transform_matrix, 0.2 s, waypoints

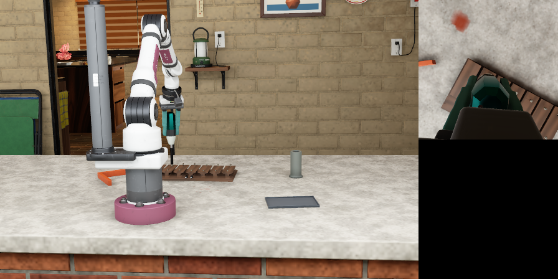R 507 13 151, 28 10 -95, 35 -94 0, 33. Camera -1460 -347 487, 98 11 -18, 11 -99 -2
matrix: 0.894 0.348 0.281 0.507 0.332 -0.938 0.103 0.013 0.299 0.001 -0.954 0.151; gripper: 0.033

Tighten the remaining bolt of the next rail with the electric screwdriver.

matrix: 0.894 0.347 0.282 0.508 0.332 -0.938 0.103 0.013 0.301 0.001 -0.954 0.150; gripper: 0.000
